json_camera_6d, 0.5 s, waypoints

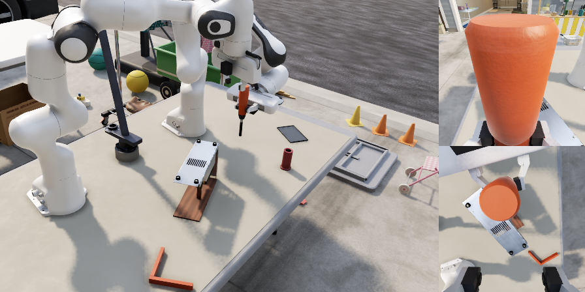R 51 -208 1378, -4 84 54, 66 43 -62, 56. L 85 -136 1481, -58 54 -61, -82 -34 47, 29. Camera 1012, 6 -85 -53
{"right": {"position": [0.051, -0.208, 1.378], "rotation": [0.753, -0.328, 0.571, 0.657, 0.428, -0.621], "gripper": 0.056}, "left": {"position": [0.085, -0.136, 1.481], "rotation": [-0.045, -0.767, -0.640, -0.815, -0.342, 0.467], "gripper": 0.029}}

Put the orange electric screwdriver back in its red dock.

{"right": {"position": [-0.031, -0.147, 1.281], "rotation": [0.755, -0.314, 0.576, 0.654, 0.432, -0.621], "gripper": 0.056}, "left": {"position": [0.172, -0.131, 1.554], "rotation": [-0.038, -0.764, -0.645, -0.821, -0.345, 0.456], "gripper": 0.000}}
